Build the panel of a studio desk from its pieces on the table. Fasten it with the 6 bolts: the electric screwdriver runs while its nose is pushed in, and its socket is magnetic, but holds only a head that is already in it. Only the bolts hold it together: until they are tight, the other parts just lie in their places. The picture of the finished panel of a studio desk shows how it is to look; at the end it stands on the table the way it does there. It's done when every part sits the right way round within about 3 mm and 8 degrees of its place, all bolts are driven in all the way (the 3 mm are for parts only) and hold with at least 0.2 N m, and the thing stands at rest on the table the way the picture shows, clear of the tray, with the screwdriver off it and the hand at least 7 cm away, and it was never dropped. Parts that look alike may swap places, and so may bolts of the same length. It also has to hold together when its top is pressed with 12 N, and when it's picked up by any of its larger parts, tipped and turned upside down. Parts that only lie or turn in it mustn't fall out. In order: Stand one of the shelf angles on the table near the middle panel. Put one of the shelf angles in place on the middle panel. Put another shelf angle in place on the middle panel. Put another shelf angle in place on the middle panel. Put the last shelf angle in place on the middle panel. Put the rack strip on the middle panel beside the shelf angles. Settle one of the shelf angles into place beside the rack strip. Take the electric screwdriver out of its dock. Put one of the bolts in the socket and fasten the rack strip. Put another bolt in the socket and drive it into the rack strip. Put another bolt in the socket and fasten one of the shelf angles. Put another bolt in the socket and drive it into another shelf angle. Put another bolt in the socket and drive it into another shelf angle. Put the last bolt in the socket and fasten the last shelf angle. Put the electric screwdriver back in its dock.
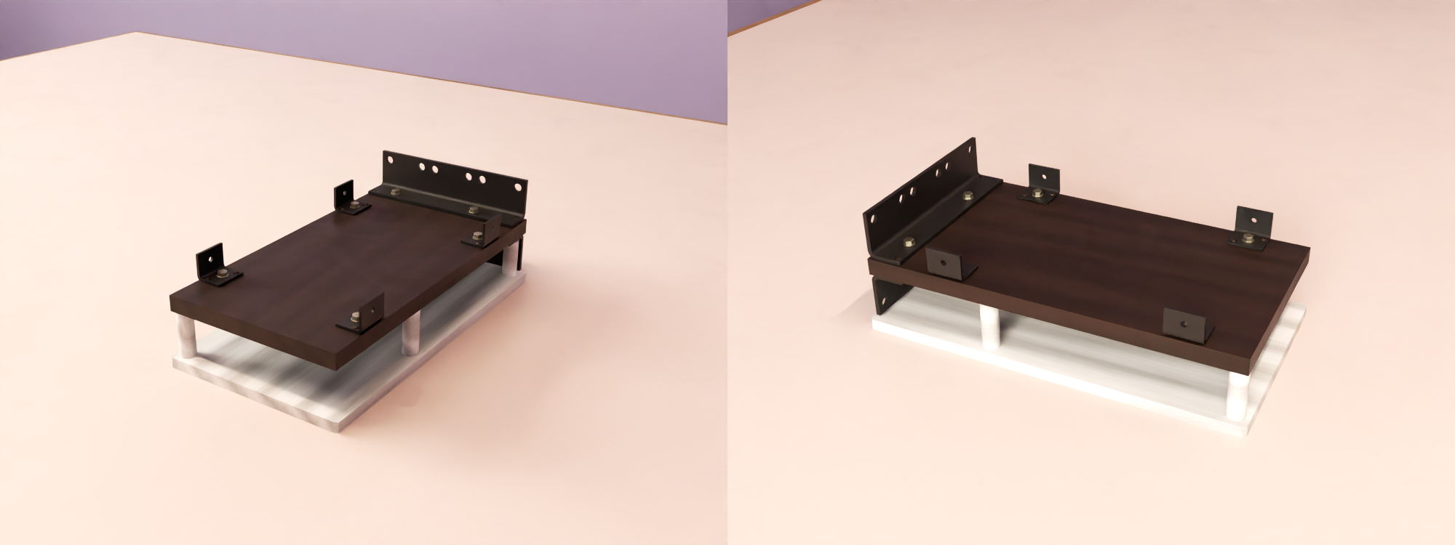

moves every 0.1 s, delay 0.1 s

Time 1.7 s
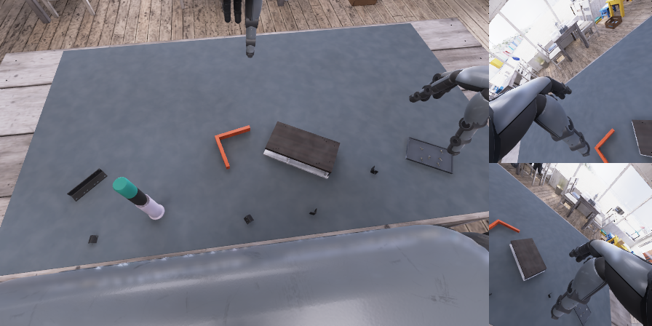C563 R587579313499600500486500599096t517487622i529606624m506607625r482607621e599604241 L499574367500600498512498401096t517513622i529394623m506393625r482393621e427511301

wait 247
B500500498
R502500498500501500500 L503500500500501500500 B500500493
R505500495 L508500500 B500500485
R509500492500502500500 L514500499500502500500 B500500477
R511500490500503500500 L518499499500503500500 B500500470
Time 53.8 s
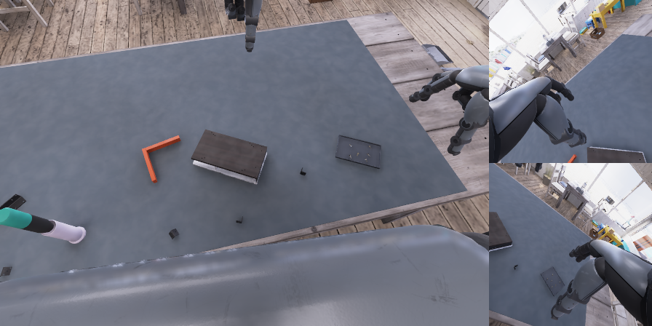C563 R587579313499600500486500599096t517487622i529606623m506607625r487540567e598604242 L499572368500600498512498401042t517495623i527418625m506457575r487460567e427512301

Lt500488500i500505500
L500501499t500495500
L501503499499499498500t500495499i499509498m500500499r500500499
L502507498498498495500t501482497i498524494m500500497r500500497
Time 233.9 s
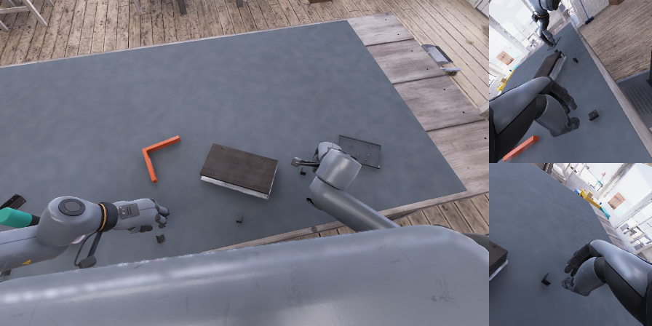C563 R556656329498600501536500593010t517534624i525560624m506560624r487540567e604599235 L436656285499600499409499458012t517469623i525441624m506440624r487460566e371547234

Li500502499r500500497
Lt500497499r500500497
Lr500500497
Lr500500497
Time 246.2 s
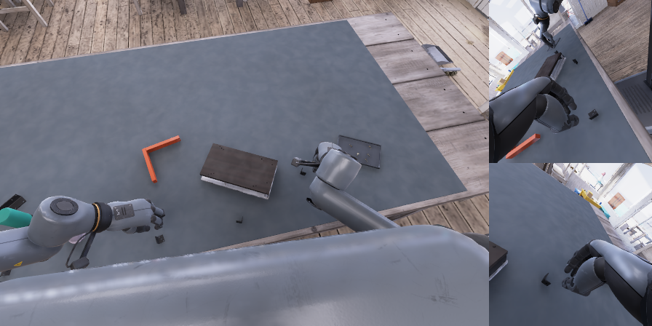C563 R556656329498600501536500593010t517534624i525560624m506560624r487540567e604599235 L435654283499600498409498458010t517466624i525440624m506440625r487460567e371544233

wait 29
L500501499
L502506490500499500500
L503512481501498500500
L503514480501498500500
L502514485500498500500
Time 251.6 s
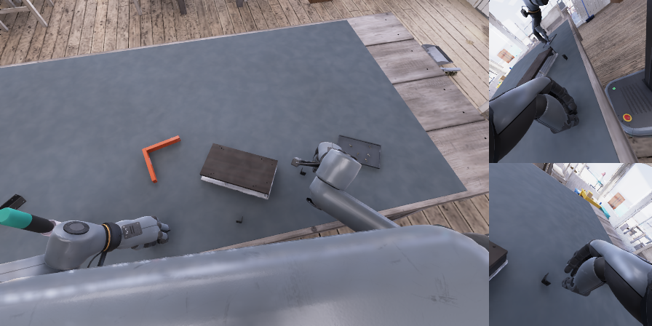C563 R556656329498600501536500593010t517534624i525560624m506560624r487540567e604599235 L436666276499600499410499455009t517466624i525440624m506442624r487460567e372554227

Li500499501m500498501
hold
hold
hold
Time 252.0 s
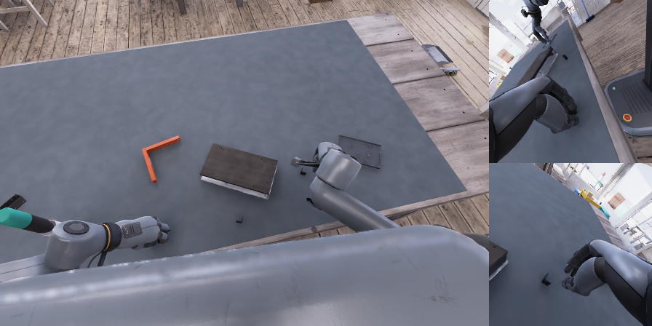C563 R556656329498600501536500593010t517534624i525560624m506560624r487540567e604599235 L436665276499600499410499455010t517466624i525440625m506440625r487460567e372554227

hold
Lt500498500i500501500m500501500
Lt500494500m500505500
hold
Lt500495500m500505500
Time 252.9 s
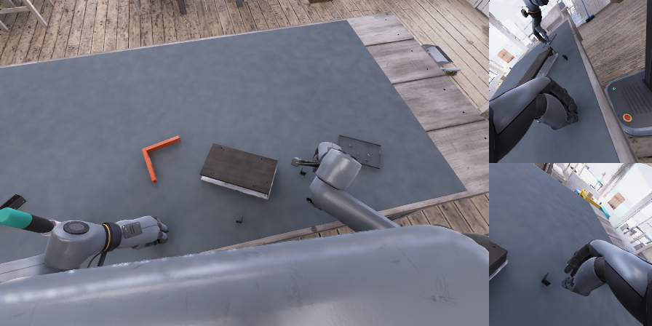C563 R556656329498600501536500593010t517534624i525560624m506560624r487540567e604599235 L436665276499600499410499455000t517460623i524443624m506446624r487460566e372554227

Lt501486495m500506497r500500497
Li499507498m500507497r500500497
Lr500500497
Lr500500497
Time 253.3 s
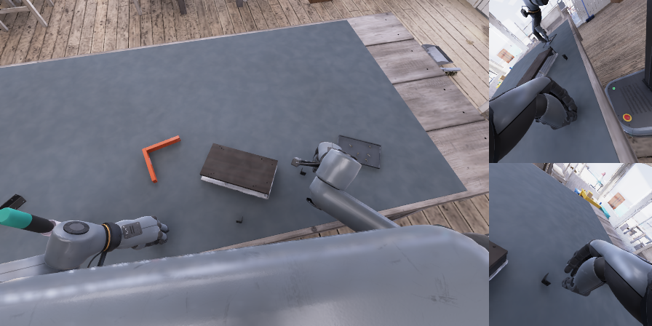C563 R556656329498600501536500593010t517534624i525560624m506560624r487540567e604599235 L436665276499600499410499455000t517459623i524444624m506446624r487460562e372554227

Lr500500497
Lm500506497
Li500506498r500499498
Lr500499498
hold
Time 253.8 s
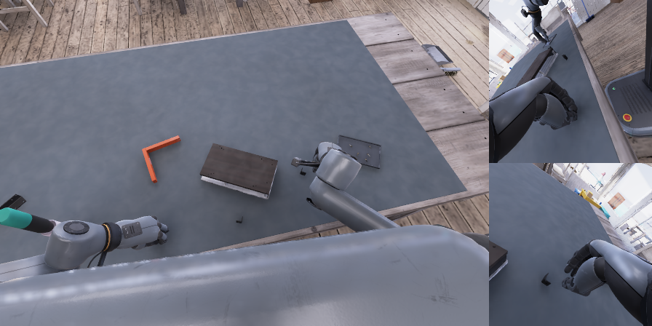C563 R556656329498600501536500593010t517534624i525560624m506560624r487540567e604599235 L436665276499600499410499455000t517459623i524444624m506447624r487459557e372554227

Lr500499499
hold
Lr500499499
L500493500r500499499
L501483501
L508478509500495500500
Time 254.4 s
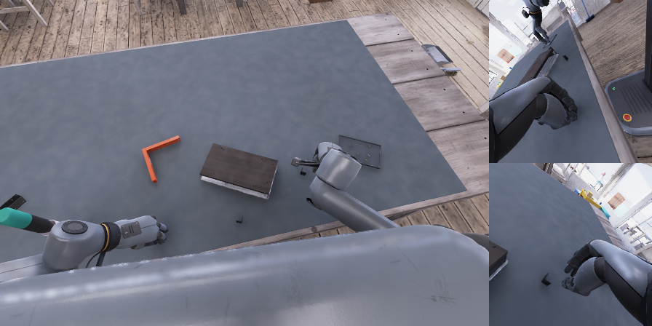C563 R556656329498600501536500593010t517534624i525560624m506560624r487540567e604599235 L436662276499600499410498455000t517459623i524444624m506447624r486457556e371550228

L518479521500489500500
L525482530500485500500
L528485535500483500500
L527487535500482500500
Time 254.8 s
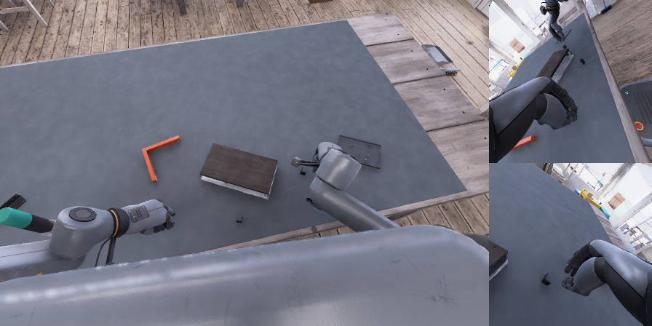C563 R556656329498600501536500593010t517534624i525560624m506560624r487540567e604599235 L446654287499600498422498438000t517459623i524444624m506447624r486457556e371549239

L526487534500482500500
L528487534501482500500
L530487535501482501500
L530487536501482501500
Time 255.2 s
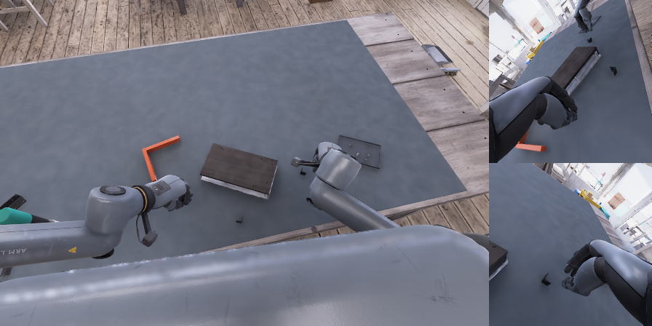C563 R556656329498600501536500593010t517534624i525560624m506560624r487540567e604599235 L458649302499600498442498419000t517458623i524444624m506447624r486457556e374557252

L529487537501482500500
L528490536501482500500
L525493533500483500500e522522534
L518501523500488500500
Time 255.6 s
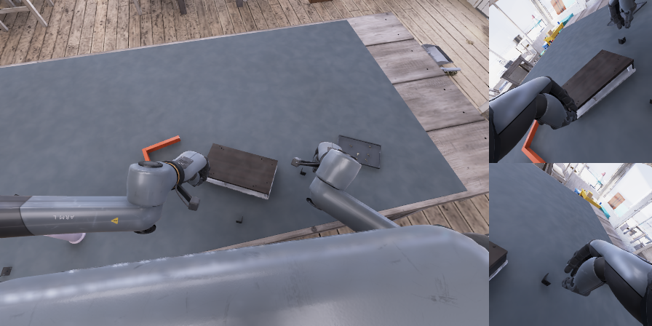C563 R556656329498600501536500593010t517534624i525560624m506560624r487540567e604599235 L469645316500600497465497406000t517458623i524444624m506447624r486457556e382567266

L508511512501495500500
L502513503
hold
hold
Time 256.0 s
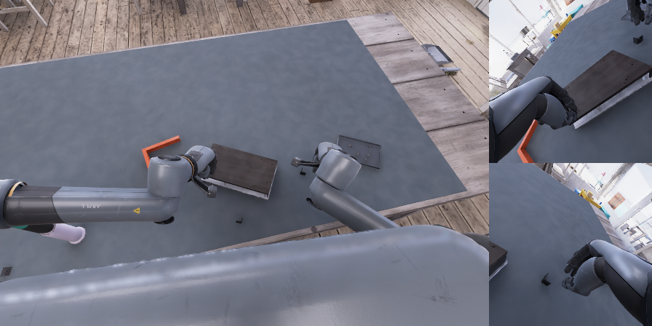C563 R556656329498600501536500593010t517534624i525560624m506560624r487540567e604599235 L472649319500600498470498405000t517458623i524444624m506447624r486457556e385571269

L500500500
hold
hold
Li500507497
hold
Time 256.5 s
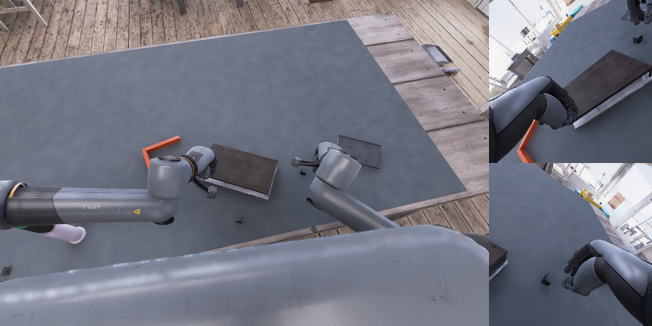C563 R556656329498600501536500593010t517534624i525560624m506560624r487540567e604599235 L472649319500600498469498405000t517458623i524444624m506447624r486457556e385571269

hold
hold
hold
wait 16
L500504501
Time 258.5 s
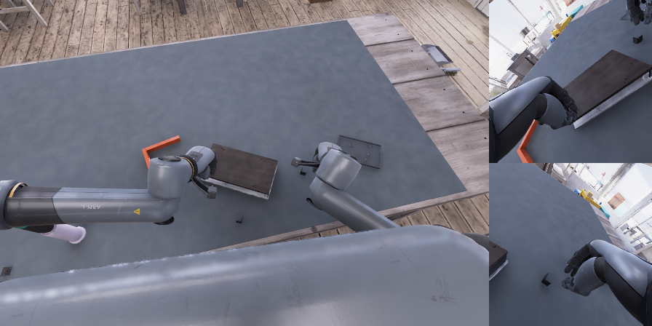C563 R556656329498600501536500593010t517534624i525560624m506560624r487540567e604599235 L472649319500600498469498405000t517458623i524444624m506447624r486457556e385571269

L501510501
L501510500
L501504500501500500500
hold
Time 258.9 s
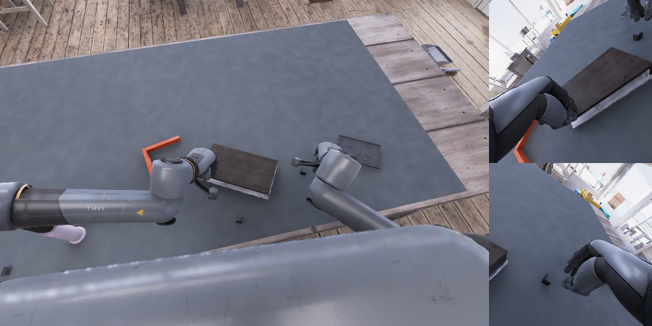C563 R556656329498600501536500593010t517534624i525560624m506560624r487540567e604599235 L472652320500600498469498405000t517458623i524444624m506447624r486457556e386574269

hold
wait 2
L499501500
L500502500
L500502499
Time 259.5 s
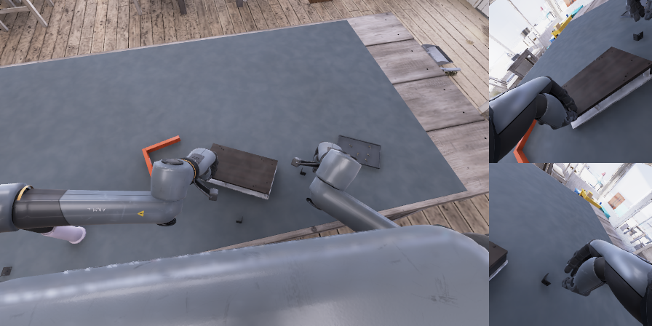C563 R556656329498600501536500593010t517534624i525560624m506560624r487540567e604599235 L472652320499600499470499405000t517458623i524444624m506447624r486457556e386574268

L500502499
L500502500
L501502500
L500502500
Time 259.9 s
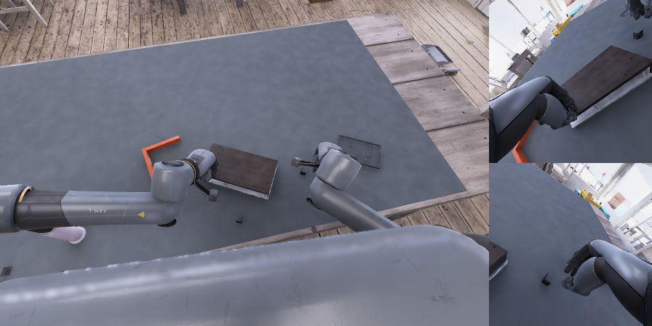C563 R556656329498600501536500593010t517534624i525560624m506560624r487540567e604599235 L472653320500600499469499405000t517458623i524444624m506447624r486457556e386574268

L500503500
L500500500
Li500506498
hold
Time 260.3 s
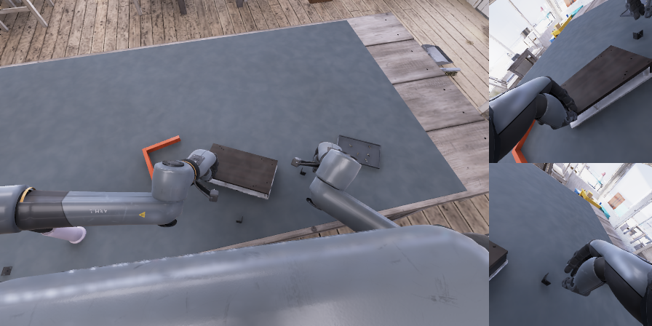C563 R556656329498600501536500593010t517534624i525560624m506560624r487540567e604599235 L472653320500600499470499405000t517459623i524445624m506447624r486457556e386575268

hold
hold
hold
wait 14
L500501500500497500500
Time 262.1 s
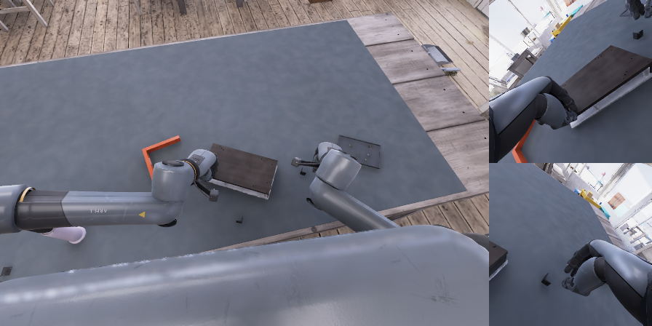C563 R556656329498600501536500593010t517534624i525560624m506560624r487540567e604599235 L472653320500600499469499405000t517459623i524444624m506447624r486457556e386575268

L499501500500493500500
L499502500t501487495
L500502499500500500500
L500502499499504500500
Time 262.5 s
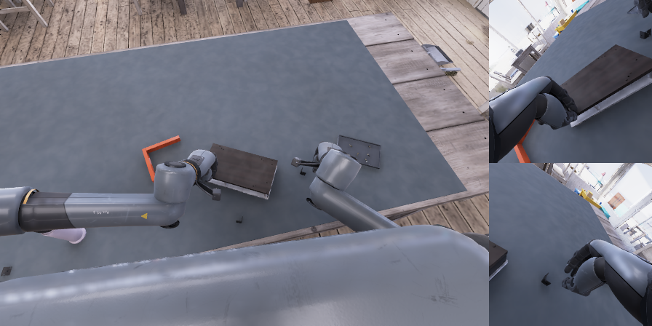C563 R556656329498600501536500593010t517534624i525560624m506560624r487540567e604599235 L472653320500600499475499403000t516459623i524445624m506447624r486457556e387576268

L501502499499508500500
L501502499500509500500
L501502500500507500500
L501502501499502500500
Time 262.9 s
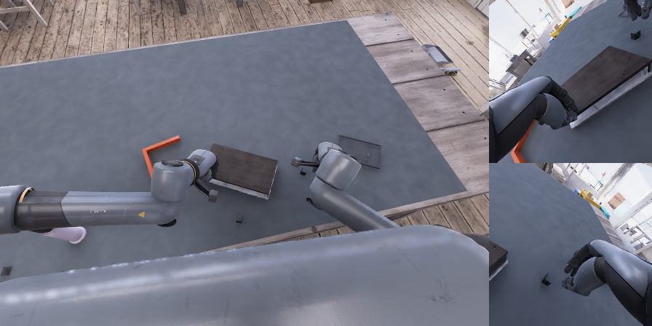C563 R556656329498600501536500593010t517534624i525560624m506560624r487540567e604599235 L472653320500600499465499406000t516459623i524445624m506447624r486457556e386574268

L501502501499497500500
L501502501500493500500
L500502502500491501500
L498502501500493500500
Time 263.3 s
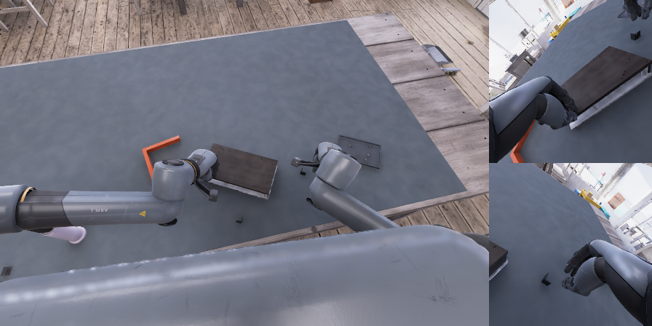C563 R556656329498600501536500593010t517534624i525560624m506560624r487540567e604599235 L472653320500600499471499404000t516459623i524445624m506447624r486457556e387576268

L497502501i500505498
L496502501500502500500
L496502500500506501500
L496502499500507501500
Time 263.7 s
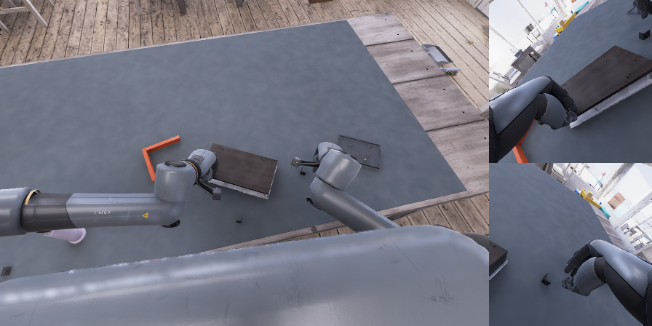C563 R556656329498600501536500593010t517534624i525560624m506560624r487540567e603599235 L472653320500600499472499404000t516459623i524445624m506447624r486457556e386576268

L497502499499507500500
L498502498499505500500
L499503497500500501500
L501503498500495501500
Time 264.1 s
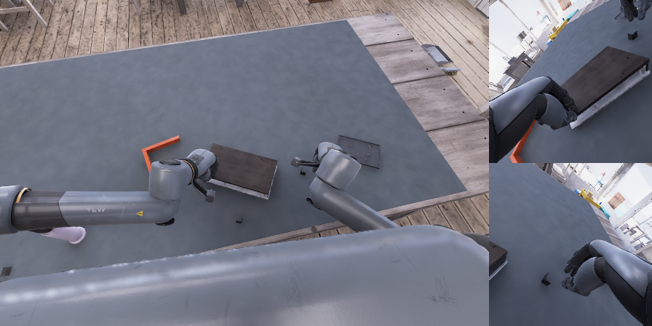C563 R556656329498600501536500593010t517534624i525560624m506560624r487540567e604599235 L472653320500600499465499406000t516459623i524445624m506446624r486457556e385574267

L502502499499492500500
L503502499499492500500
L503502500499494500500
L502502501500499500500
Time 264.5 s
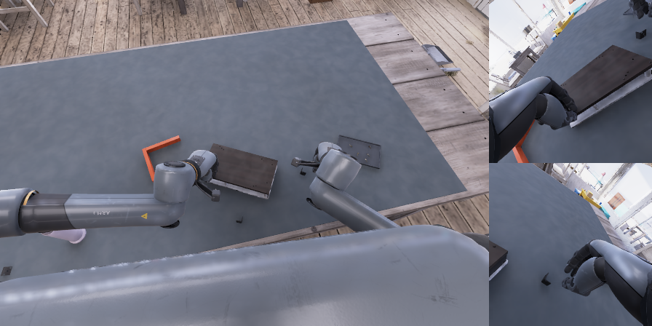C563 R556656329498600501536500593010t517534624i525560624m506560624r487540567e604599235 L473653319500600499475499403000t516459623i524445624m506447624r486457556e387578268

L500502502500504500500
L499502503500507500500
L498502503500509500500
L497501503499507500500
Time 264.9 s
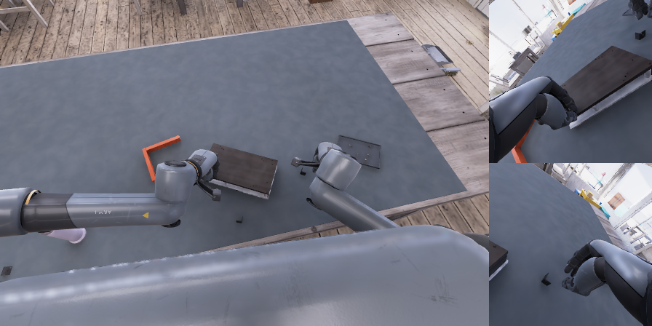C563 R556656329498600501536500593010t517534624i525560624m506560624r487540567e604599235 L473653320500600499469499405000t516459623i524445624m506447623r486457556e386576268

L496502502t502486495
L497502500500498500500
L499502499500495501500
L500501498500495501500
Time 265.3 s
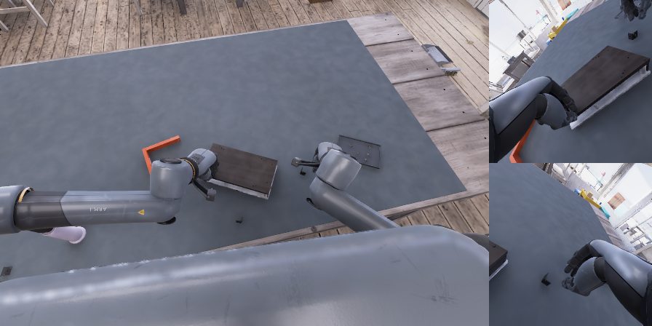C563 R556656329498600501536500593010t517534624i525560624m506560624r487540567e604599235 L472654320500600498467499406000t516459623i524445624m506446624r486457556e386576267

Lt502487495
Lm500508496
hold
Le524579413
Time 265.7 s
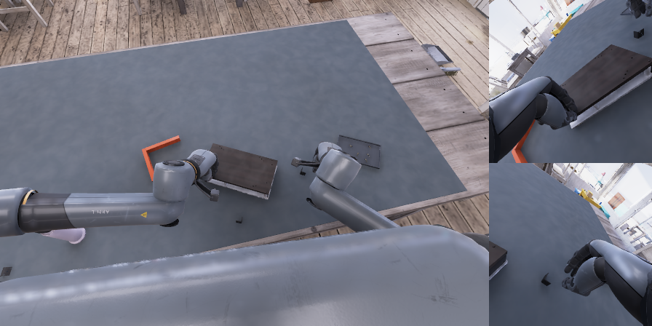C563 R556656329498600501536500593010t517534624i525560624m506560624r487540567e604599235 L472654320499600499470498405000t516459623i524445624m506446624r486457556e386576267

hold
Lm500504498
Lt501492497i500504499m500503499
hold
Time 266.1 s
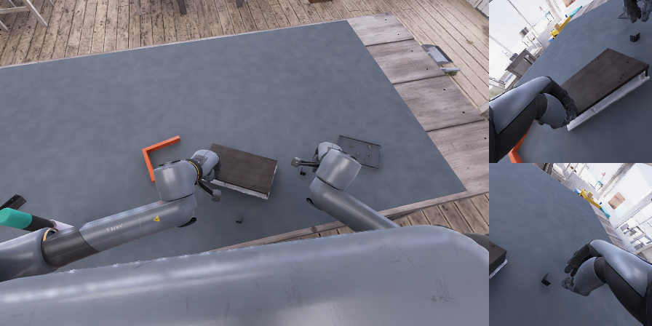C563 R556656329498600501536500593010t517534624i525560624m506560624r487540567e603599236 L472653320500600498470498405000t517454622i524447623m506449622r486457556e392596246

Li500505498
hold
Lt501491497
hold
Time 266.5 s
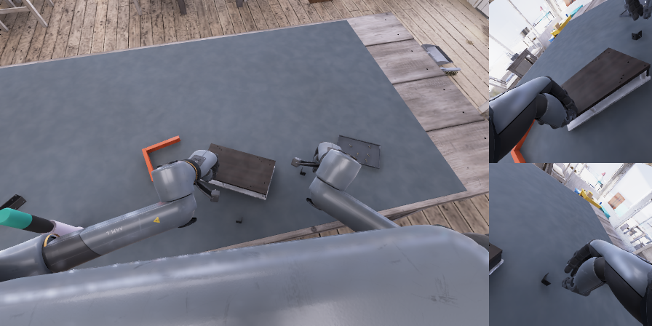C563 R556656329498600501536500593010t517534624i525560624m506560624r487540567e603599235 L472653319500600499470499405000t517455622i524447623m506450622r486457556e392596246

hold
hold
Li500505498
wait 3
Lt501492497m500503499
L497501502t500496499i500502499m500501500
Lt500501500i500499500m500499500
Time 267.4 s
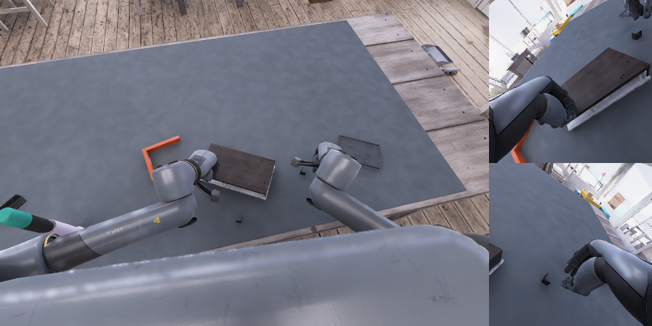C563 R556656329498600501536500593010t517534624i525560624m506560624r487540567e603599235 L472653319499600499470498405000t517455622i524447623m506450622r486457556e392596246

hold
Lt500502500i500498500m500498500
Lt500502500i500497500m500498500
Lt500503500i500496500m500496500
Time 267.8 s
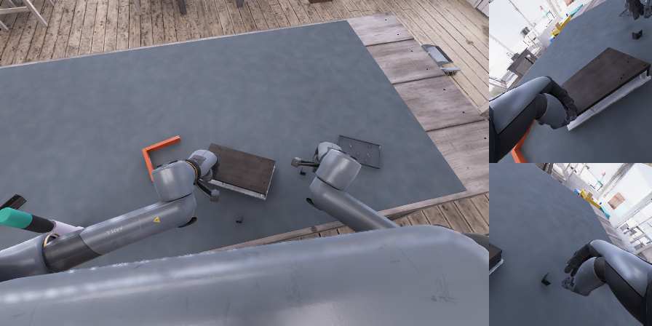C563 R556656329498600501536500593010t517534624i525560624m506560624r487540567e603599235 L472654319499600498470498405000t517457622i524445623m506447622r486457556e392596246

Lt500504500i500496500m500496500
Li500497500
L500500500t500504500i500498501m500498501r500501503
Lt500504500i500500501m500498501r500502506
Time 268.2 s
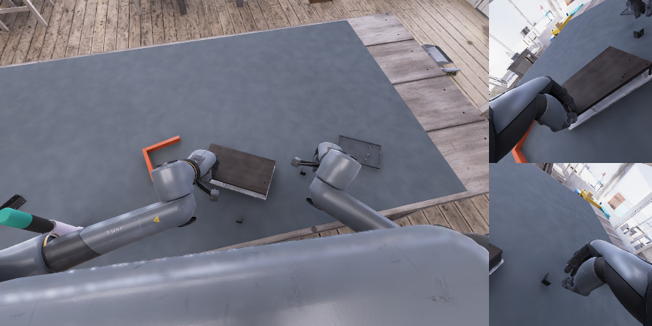C563 R556656329498600501536500593010t517534624i525560624m506560624r487540567e604599235 L472654320499600499470498405003t517461622i525441623m506443623r486458557e393596246

L500494500t500504501i500500501m500497502r500503507
L499486500r500501505
L495481503t500502501i500499500r500500504
L489480507r500500503
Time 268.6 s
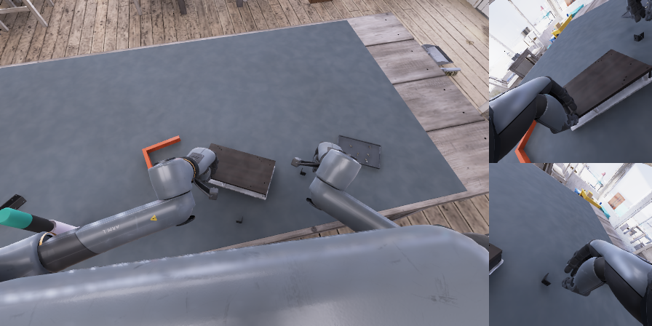C563 R556656329498600501536500593010t517534624i525560624m506560624r487540567e604599235 L471649320499600499470498405008t516465623i525441624m506441624r487460564e391594246

L487482510
L486485509m500499500
L490490507r500500501
L496496503
